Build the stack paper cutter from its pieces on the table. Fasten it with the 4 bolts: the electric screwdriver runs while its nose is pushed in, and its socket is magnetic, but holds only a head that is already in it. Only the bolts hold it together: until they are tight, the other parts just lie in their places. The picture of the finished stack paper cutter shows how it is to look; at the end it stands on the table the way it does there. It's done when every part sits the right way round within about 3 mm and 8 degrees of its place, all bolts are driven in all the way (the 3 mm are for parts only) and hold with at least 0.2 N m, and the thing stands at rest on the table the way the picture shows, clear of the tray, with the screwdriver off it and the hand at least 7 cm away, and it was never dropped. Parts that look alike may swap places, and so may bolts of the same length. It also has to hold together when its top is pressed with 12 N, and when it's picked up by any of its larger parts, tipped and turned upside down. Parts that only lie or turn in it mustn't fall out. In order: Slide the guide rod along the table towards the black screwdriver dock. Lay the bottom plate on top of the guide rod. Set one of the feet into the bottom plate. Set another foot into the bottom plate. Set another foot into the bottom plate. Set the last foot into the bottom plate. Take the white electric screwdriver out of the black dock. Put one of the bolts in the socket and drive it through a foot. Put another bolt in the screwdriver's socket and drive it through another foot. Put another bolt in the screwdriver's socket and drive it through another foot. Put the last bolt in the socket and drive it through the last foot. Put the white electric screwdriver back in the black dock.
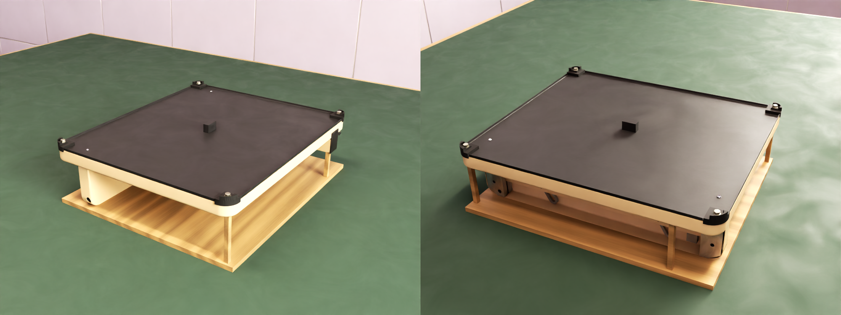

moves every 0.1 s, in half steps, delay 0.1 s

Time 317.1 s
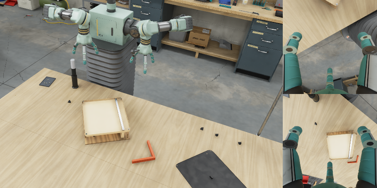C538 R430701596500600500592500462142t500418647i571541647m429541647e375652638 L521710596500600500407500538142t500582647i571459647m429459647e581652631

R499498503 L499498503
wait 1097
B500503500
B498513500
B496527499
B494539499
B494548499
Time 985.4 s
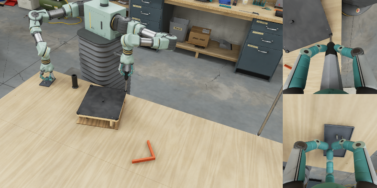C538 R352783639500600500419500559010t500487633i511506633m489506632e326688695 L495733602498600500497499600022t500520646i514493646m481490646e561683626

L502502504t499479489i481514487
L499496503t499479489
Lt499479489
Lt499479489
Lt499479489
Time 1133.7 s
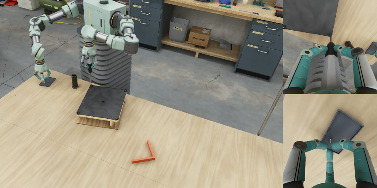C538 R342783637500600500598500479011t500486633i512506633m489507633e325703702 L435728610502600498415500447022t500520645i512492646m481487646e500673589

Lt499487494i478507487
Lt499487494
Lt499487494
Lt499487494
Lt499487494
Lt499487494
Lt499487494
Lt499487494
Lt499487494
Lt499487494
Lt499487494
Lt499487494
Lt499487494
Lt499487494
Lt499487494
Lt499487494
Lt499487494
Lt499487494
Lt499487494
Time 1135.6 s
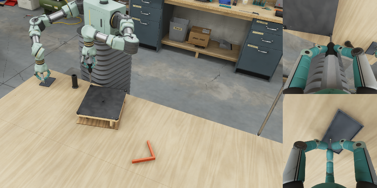C538 R342783637500600500598500479011t500486633i512506633m489507633e325703702 L435728610502600498415500447022t500520645i512492646m481487646e500673589

Lt499487494
Lt499487494
Lt499487494
Lt499487494
Lt499487494
Lt499487494
Lt499487494
Lt499487493
Lt499487493
Lt499487493
Lt499487494
Lt499487494
Lt499487494
Lt499487494
Lt499487494m527516482
Lt499487494
Lt499487493
Lt499486494m527515483
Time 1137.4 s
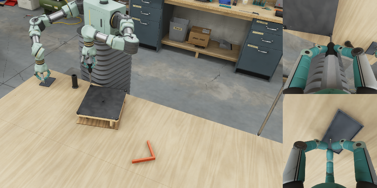C538 R342783637500600500598500479011t500486633i512506633m489507633e325703702 L435728610502600498415500447022t500520645i512492646m481488646e500673589

Lt499486494
Lt499487494
Lt499487493
Lt499487493
Lt499487493
Lt499487494
Lt499487494
Lt499487494
Lt499487494m527516482
Lt499487494
Lt499487494
Lt499486494
Lt499486494
Lt499486494
Lt499486494m527515483
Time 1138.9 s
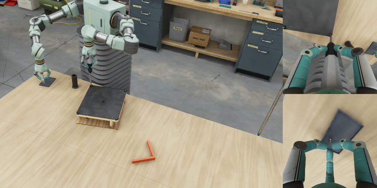C538 R342783637500600500598500479011t500486633i512506633m489507633e325703702 L435728610502600498415500447022t500520645i512492646m481488646e500673589

Lt499487494
Lt499487493
Lt499487493
Lt499487493
Lt499487494
Lt499487494
Lt499487494
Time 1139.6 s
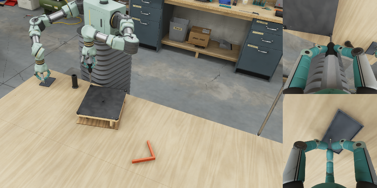C538 R342783637500600500598500479011t500486633i512506633m489507633e325703702 L435728610502600498415500447022t500520645i512492646m481488646e500673589

Lt499487494
Lt499487493m527515482
Lt499487493
Lt499487494
Lt499487494m527515483
Lt499487494
Lt499487494
Lt499486494
Lt499486494
Lt499486494
Lt499487494
Lt499487494
Lt499487494
Lt499487494
Lt499487494
Lt499487494
Lt499487494
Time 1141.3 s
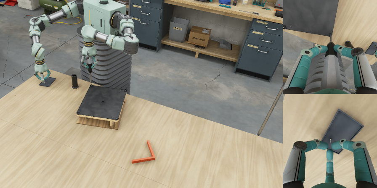C538 R342783637500600500598500479011t500486633i512506633m489507633e325703702 L435728610502600498415500447022t500520645i512492646m481487646e500673589

Lt499487494
Lt499486494
Lt499486494
Lt499486494
Lt498487494
Lt498487494
Lt498487493m526516483
Lt498486493i479507488
Lt499486493
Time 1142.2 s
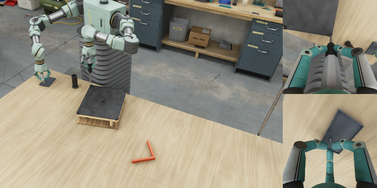C538 R342783637500600500598500479011t500486633i512506633m489507633e325703702 L435728610502600498415500447022t500520645i512492646m481488646e500673589

Lt499487494
Lt499487494
Lt499487494
Lt498486494
Lt498486494
Lt498486493
Lt498486493
Lt498486493
Lt498486493
Lt498486493
Lt498486493
Lt498486493
Lt498486493
Lt498486493
Lt498486493
Lt498486493
Lt498486493
Lt498486493
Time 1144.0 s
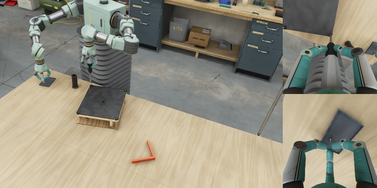C538 R342783637500600500598500479011t500486633i512506633m489507633e325703702 L435728610502600498415500447022t500519645i512492646m481488646e500673589

Lt498486493
Lt498486493
Lt498486493
Lt498486493
Lt498486493
Lt498486493
Lt498486493
Lt498486493
Lt498486493
Lt498486493
Lt498486493i479506488
Lt498486493
Lt498486493
Lt498486493
Lt498486493
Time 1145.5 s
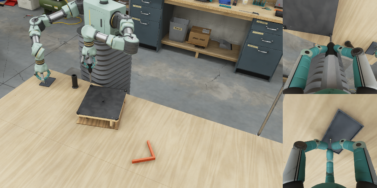C538 R342783637500600500598500479011t500486633i512506633m489507633e325703702 L435728610502600498415500447022t500519645i512492646m481488646e500673589

Lt498486493
Lt498486493
Lt498486493
Lt498486493
Lt498486493
Lt498486493
Lt498486493
Lt498486493
Lt498486493
Lt498486493m527515483
Lt498486493
Lt498486493
Lt498486493
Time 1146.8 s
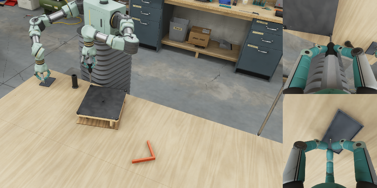C538 R342783637500600500598500479011t500486633i512506633m489507633e325703702 L435728610502600498415500447022t500519645i512492646m481487646e500673589

Lt498486493
Lt498486493
Lt498486493
Lt498486493
Lt498486493
Lt498486493
Lt498486493
Lt498486493m526516483
Lt498486493
Lt498486493
Lt498486493
Lt498486493
Lt498486493
Lt498486493
Lt498486493
Lt498486493
Lt498486493
Lt498486493
Lt498486493
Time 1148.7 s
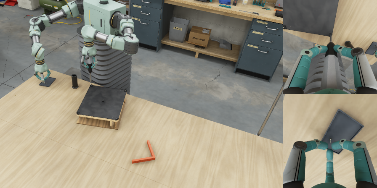C538 R342783637500600500598500479011t500486633i512506633m489507633e325703702 L435728610502600498415500447022t500519645i512492646m481487646e500673589

Lt498486493
Lt498486493
Lt498486493
Lt498486493
Lt498486493
Lt498486493
Lt498486493
Lt498486493
Lt498486493
Lt498486493
Lt498486493
Lt498486493
Lt498486493
Lt498486493m526515483
Lt498486493
Lt498486493
Lt498486493
Lt498486493
Lt498486493
Lt498486493
Lt498486493
Lt498486493
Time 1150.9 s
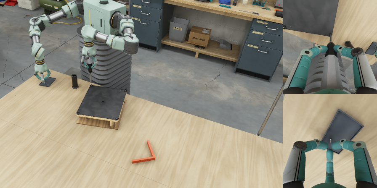C538 R342783637500600500598500479011t500486633i512506633m489507633e325703702 L435728610502600498415500447022t500519645i512492646m481487646e500673589

Lt498486493
Lt498486493
Lt498486493
Lt498486493
Lt498486493
Lt498486493
Lt498486493
L502498504t498486493
L505502506t498486493
L508504507t498486493
Lt498486493
L504500505t498486493
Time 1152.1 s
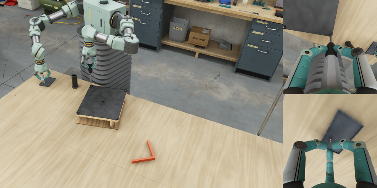C538 R342783637500600500598500479011t500486633i512506633m489507633e325703702 L435729611502600498415500447022t500519645i512492646m481487646e500674589

L502500504t498486493
Lt498486493
Lt498486493
Lt498486493
Lt498486493
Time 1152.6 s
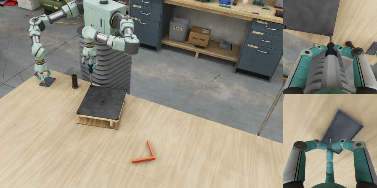C538 R342783637500600500598500479011t500486633i512506633m489507633e325703702 L436730611502600498415500447022t500519645i512492646m481487646e501674589

Lt498486493
Lt498486493
Lt498486493
Lt498486493
Lt498486493i479505489
Lt498486493
Lt498486493
Lt498486493
Lt498486493
Lt498486493
Lt498486493
Lt498486493i479506488
Lt498486493
Lt498486493
L501498502t498486493
L498500501t498486493
L498502501t498486493
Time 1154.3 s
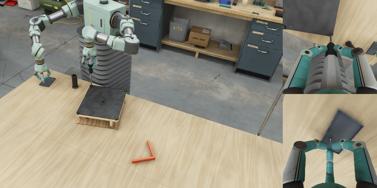C538 R342783637500600500598500479011t500486633i512506633m489507633e325703702 L436730611502600498415500447022t500519645i512492646m481487646e501674589

L498502501t498486493
L498502501t498486493
Lt498486493
Lt498486493
L501498502t498486493
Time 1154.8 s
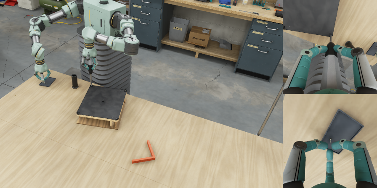C538 R342783637500600500598500479011t500486633i512506633m489507633e325703702 L435731611502600498415500447022t500519645i512492646m481487646e500675589

Lt498486493
L501498502t498486493m526516484
L503500501t498486493
Lt498486493
L501500502t498486493
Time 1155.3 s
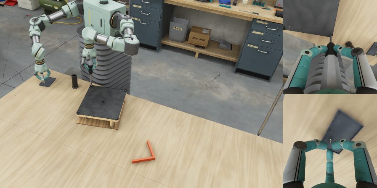C538 R342783637500600500598500479011t500486633i512506633m489507633e325703702 L435732610502600498415500447022t500519645i512492646m481487646e501675589

L501500502t498486493
L499502503t498486493
Lt498486493
L499502503t498486493
Lt498486493
